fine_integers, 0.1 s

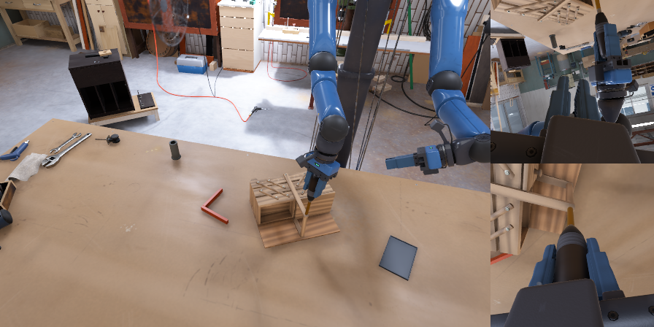R 699 -118 258, 14 -11 -98, 57 82 -1, 33. L 631 91 359, -4 -88 -47, 88 -25 40, 10. Base. Camera 1379 -141 948, -72 -21 -67, -27 96 -1
69908,-11833,25805,8788,28417,-959,3265,63117,9091,35917,18432,10771,-6934,980,0,0,0

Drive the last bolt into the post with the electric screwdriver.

70028,-11939,25366,8818,28512,-872,2,63212,9062,35857,18434,10775,-6940,990,8,-3,-3
